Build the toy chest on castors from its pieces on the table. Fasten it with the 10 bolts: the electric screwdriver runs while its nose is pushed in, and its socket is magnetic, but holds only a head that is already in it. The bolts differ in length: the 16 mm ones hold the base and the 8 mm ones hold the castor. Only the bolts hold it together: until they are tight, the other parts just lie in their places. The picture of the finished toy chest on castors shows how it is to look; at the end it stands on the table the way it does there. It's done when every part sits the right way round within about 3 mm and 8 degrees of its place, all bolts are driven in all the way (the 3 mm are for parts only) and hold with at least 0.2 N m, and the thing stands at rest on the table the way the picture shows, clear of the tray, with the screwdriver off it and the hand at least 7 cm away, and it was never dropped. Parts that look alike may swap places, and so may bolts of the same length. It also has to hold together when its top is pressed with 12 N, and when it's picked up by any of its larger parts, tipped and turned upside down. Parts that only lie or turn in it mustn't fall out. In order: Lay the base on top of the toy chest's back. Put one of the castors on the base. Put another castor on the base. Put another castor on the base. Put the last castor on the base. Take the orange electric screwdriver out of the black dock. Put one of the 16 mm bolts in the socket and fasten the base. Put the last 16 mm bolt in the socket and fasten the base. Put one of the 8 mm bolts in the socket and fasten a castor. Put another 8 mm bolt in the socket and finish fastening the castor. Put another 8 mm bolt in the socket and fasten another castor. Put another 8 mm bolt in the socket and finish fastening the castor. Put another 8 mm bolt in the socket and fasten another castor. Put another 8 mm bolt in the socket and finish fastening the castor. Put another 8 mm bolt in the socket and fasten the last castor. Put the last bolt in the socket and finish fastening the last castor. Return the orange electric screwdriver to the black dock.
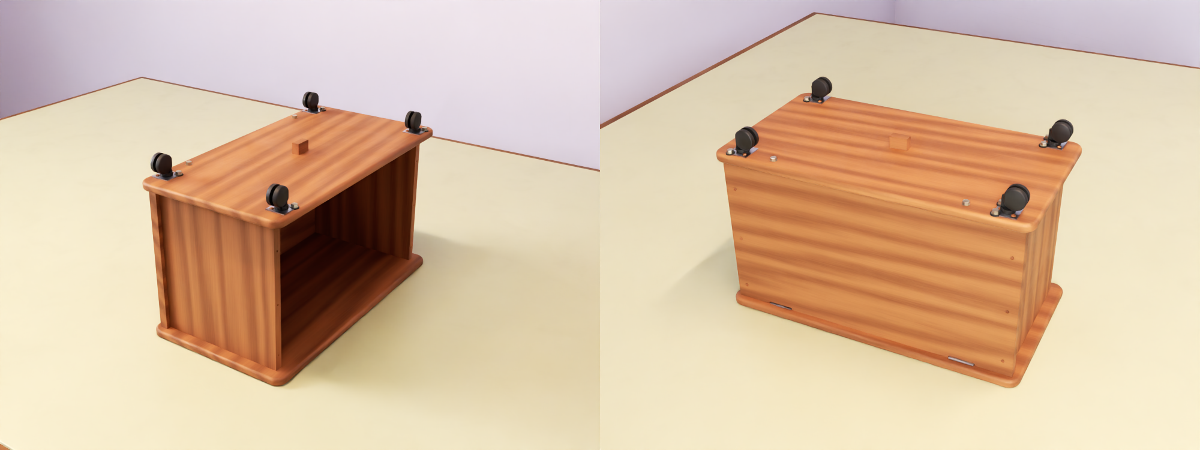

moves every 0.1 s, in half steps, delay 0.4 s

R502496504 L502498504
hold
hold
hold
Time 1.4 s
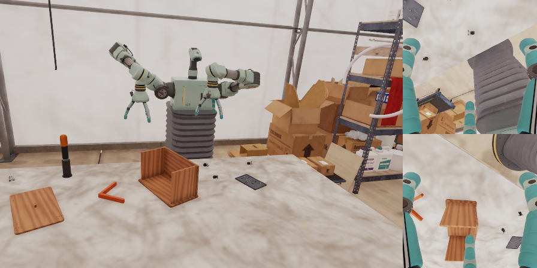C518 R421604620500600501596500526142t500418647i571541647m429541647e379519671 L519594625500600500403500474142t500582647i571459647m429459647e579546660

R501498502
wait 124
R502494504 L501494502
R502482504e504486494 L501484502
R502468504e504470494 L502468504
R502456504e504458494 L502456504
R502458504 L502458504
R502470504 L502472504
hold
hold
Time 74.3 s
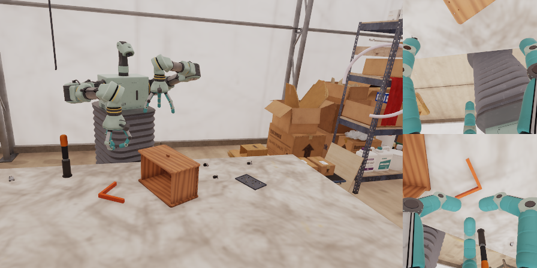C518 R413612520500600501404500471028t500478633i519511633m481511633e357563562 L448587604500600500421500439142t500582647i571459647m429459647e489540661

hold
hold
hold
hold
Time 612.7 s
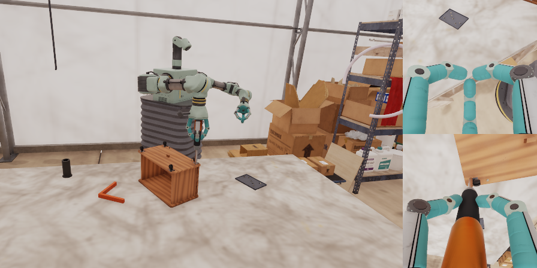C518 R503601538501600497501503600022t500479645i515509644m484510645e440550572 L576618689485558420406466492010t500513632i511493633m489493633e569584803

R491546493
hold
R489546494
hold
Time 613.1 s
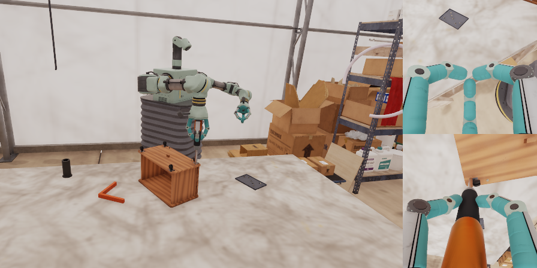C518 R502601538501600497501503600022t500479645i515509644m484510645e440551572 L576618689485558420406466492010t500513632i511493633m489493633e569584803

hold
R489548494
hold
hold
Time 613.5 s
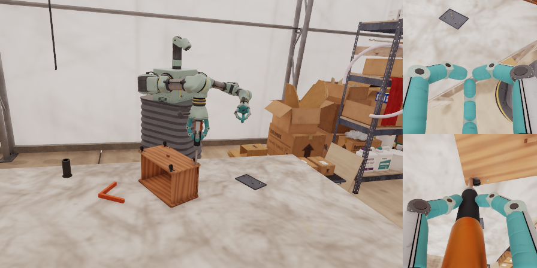C518 R503601538501600497500503600022t500479644i516508644m485511645e440551572 L576618689485558420406466492010t500513632i511493633m489493633e569584803

hold
hold
hold
hold
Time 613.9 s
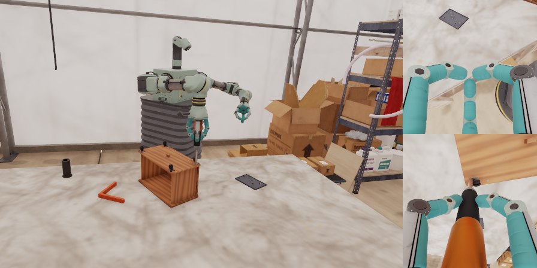C518 R502601538501600497500503600022t500479644i516509644m484510645e440551572 L576618689485558420406466492010t500513632i511493633m489493633e569584803

hold
hold
hold
hold
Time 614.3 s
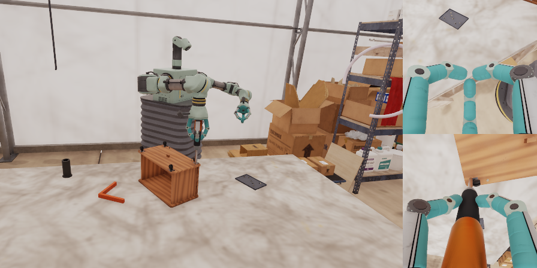C518 R502601538501600497501503600022t500479644i516509644m484510645e440551572 L576618689485558420406466492010t500513632i511493633m489493633e569584803

hold
hold
hold
hold
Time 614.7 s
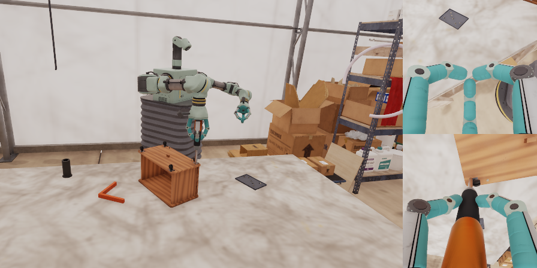C518 R502601538501600497501503600022t500479644i516509644m484510645e440551572 L576618689485558420406466492010t500513632i511493633m489493633e569584803

hold
hold
hold
hold
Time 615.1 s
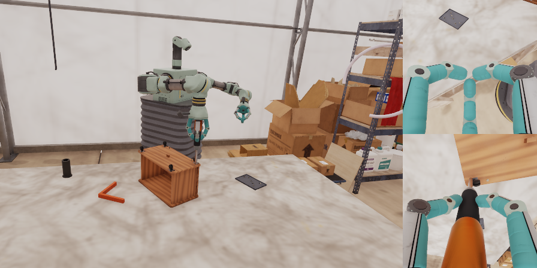C518 R502601538501600497501503600022t500479644i516509644m484510645e440551572 L576618689485558420406466492010t500513632i511493633m489493633e569584803

R491542495500500504500
R492532497499500503500
R493522499498500501500
R494512500
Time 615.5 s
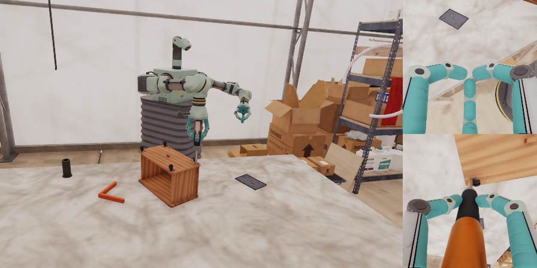C518 R502601538501600497501503600022t500479644i516509644m484510645e440551572 L576618689485558420406466492010t500513632i511493633m489493633e569584803

R496504502
R497494503
R497482503
R498470505497500499500
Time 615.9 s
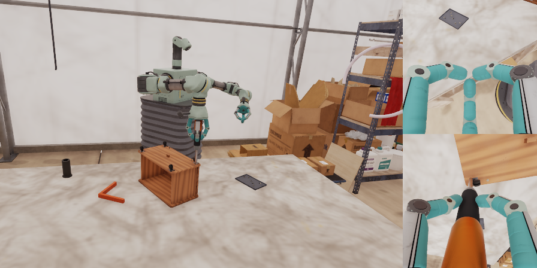C518 R503601538501600496501504600022t500479644i516509644m484510645e440551572 L576618689485558420406466492010t500513632i511493633m489493633e569584803

R498472505
hold
hold
hold
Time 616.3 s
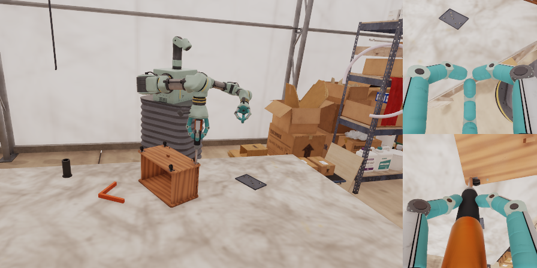C518 R503600538501600496501504600022t500479645i516508645m484510645e439550572 L576618688485559420406466492010t500513632i511493633m489493633e568584803

hold
hold
hold
R499496503
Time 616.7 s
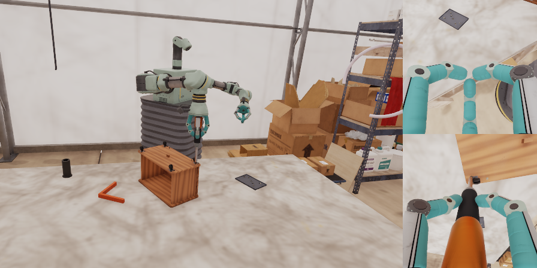C518 R502598539501600495501505600022t500479645i516508645m484510645e438549572 L576618688485559420406466492010t500513632i511493633m489493633e568583804

hold
Rm534479470
hold
hold
hold
hold
hold
hold
hold
Ri465481471
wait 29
Ri466481470
hold
hold
hold
hold
hold
hold
hold
hold
hold
hold
hold
hold
hold
hold
hold
hold
hold
hold
hold
hold
hold
hold
Ri465481470
hold
hold
hold
hold
hold
hold
hold
hold
hold
hold
hold
hold
R499492503
R499484503
R499470503
R497448503
R497428503
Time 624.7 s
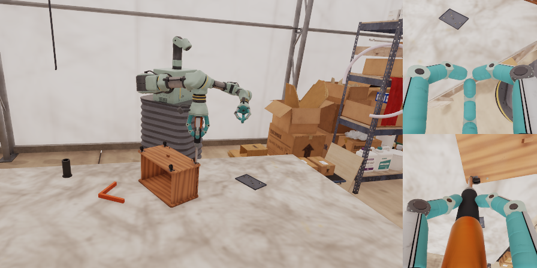C518 R503598539501600495501505600022t500479645i516508645m484510645e438549572 L576618688485559420406466492010t500513632i511493633m489493633e568583804

R497412503
R499412503500500500500
R499422503
R499440503
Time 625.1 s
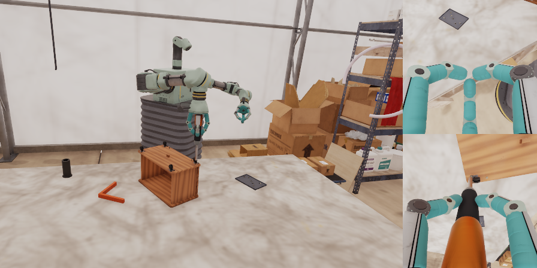C518 R502594538501600495501505600022t500479645i516508645m484510645e439547572 L576618688485559420406466492010t500513632i511493633m489493633e568583804

hold
R497478503
hold
hold
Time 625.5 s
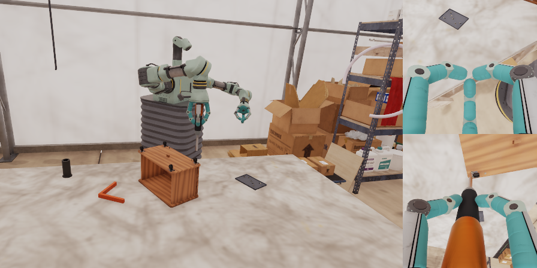C518 R502582538501600495501505600022t500479645i515508645m484510645e440541573 L576618688485559420406466492010t500513632i511493633m489493633e568583804

hold
hold
hold
B500500498
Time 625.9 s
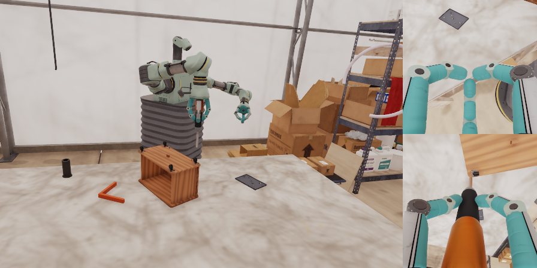C518 R502579538501600496501504600022t500479645i515508645m484510645e441538574 L576618688485559420406466492010t500513632i511493633m489493633e568583804

B500501492
B500502483
B501503473
B501504464
B501505456
B501506448
B502506440
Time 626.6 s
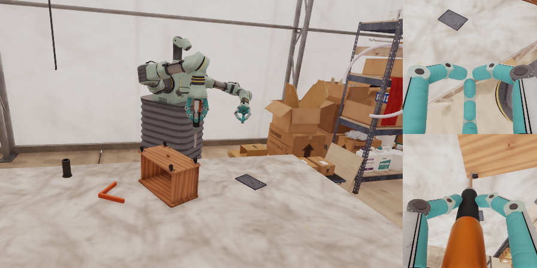C518 R499579538501600495503505600022t500479645i515508645m484510645e439538575 L576618686484559421406466494010t500513632i511493633m489493633e570583802

B502507434
B502508428
B503509423
B503509418
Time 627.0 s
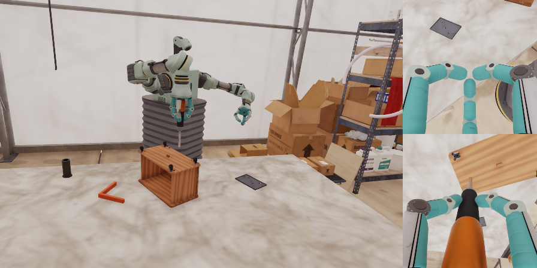C518 R480579535501600495514505599022t500479645i515508645m484510645e424538579 L573619674475559423406466505010t500513632i511493633m489493633e581583789

B503509415
B502509412
B503510410
B503510410
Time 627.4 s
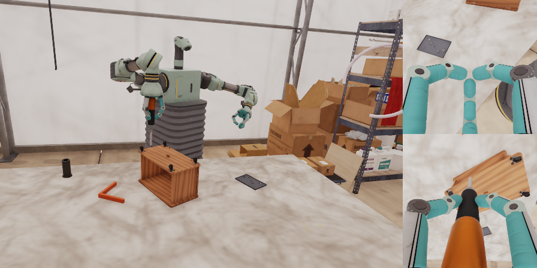C518 R446579537500600495533504594022t500479645i515508645m484510645e401538590 L565618654460559430409466523010t500513632i511493633m489493633e596583766

B503510410
B503510412
B503510414
B502509417
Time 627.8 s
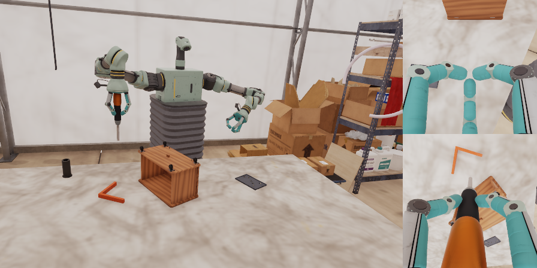C518 R407579547499600496555504583022t500479645i515508645m484510645e375538610 L550619632444559441417466544010t500513632i511493633m489493633e607583733

B502508421
B502508427
Ri466481470 B502507433
B502507439
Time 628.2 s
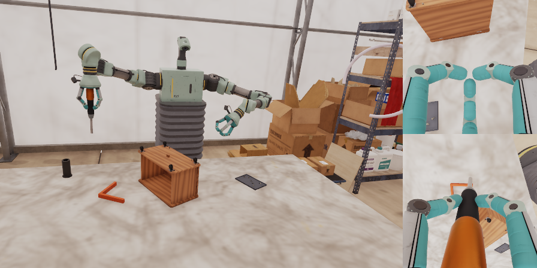C518 R371579567498600496574504567022t500479645i515508645m484510645e356538636 L531618615432559457430466563010t500513632i511493633m489493633e610583699

B502506446
B501505454
B501504462
B501503471
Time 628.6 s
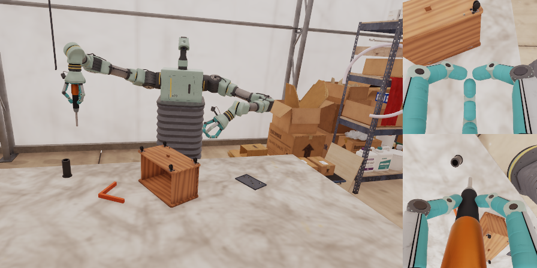C518 R345579590497600496586504551022t500479645i515508645m484510645e344538661 L511618604424559472445466576010t500513632i511493633m489493633e606583670

B501502480
B500501490
hold
hold
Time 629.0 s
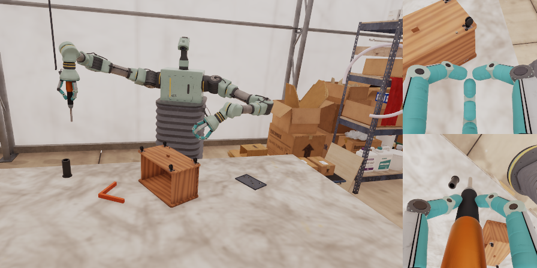C518 R331579608496600497592504539022t500479645i515508645m484510645e339538678 L497619599421559482456466583010t500513632i511493633m489493633e600583652

hold
hold
hold
hold
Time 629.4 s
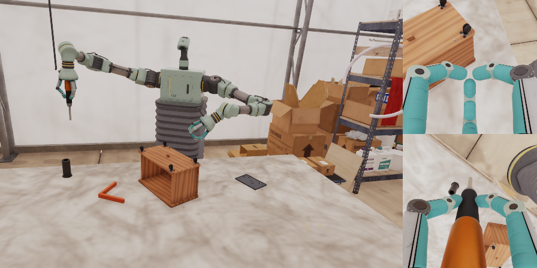C518 R327579613496600497594504535022t500479645i515508645m484510645e339538683 L493619598420559485459466585010t500513632i511493633m489493633e598583647

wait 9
L509500501504498498500
Rm534479470 L519506499510492498500
L539514495523484493500
L563524489537472489500
L587536485550460484500
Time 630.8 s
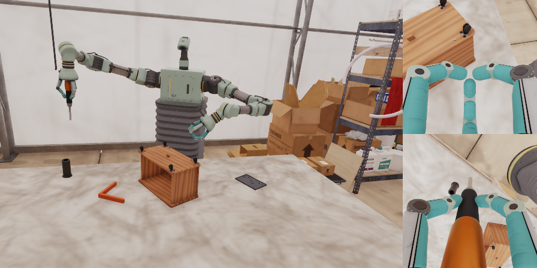C518 R327579613496600497593505535022t500479645i515508645m484510645e339538683 L493618598420559485459466584010t500513632i511493633m489493633e599583647

L607546481561450479500
L622552480566440477500
L628554479567434474500i499501500m501501500
L630554480565430473500t500499499i497502498m502501498
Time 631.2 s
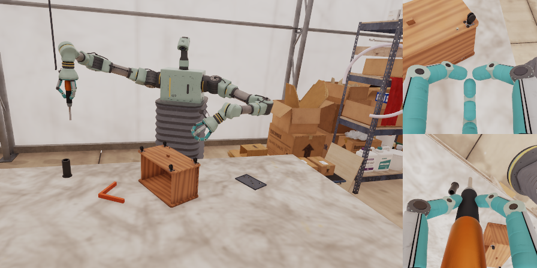C518 R327579613496600497593505535022t500479645i515508645m484510645e339538683 L499621597424563486451458576010t500513632i511493633m489493633e600582648

L632554479562426472500t500497498i495503496m505503497
L632554479559424471500t500499500i499500500m500500501
L633556477555420471500t500501501m499500501
L632560478552418469500t500500501i500500501m500500501
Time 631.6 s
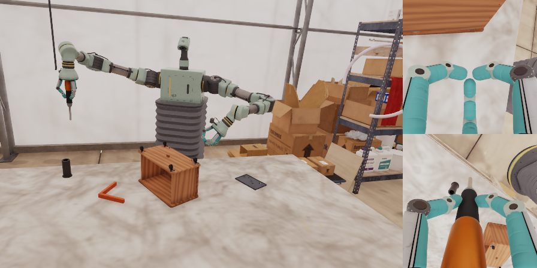C518 R327579613496600497593505535022t500479645i515508645m484510645e339538683 L517629594436576488427445540009t500513632i511494633m489494633e603579652

L631562476548416469500t500500501i501499501m499500501
L629562477543414467500
L627560477538414467500i501500500m500500501
L627558477533412465500t500499500
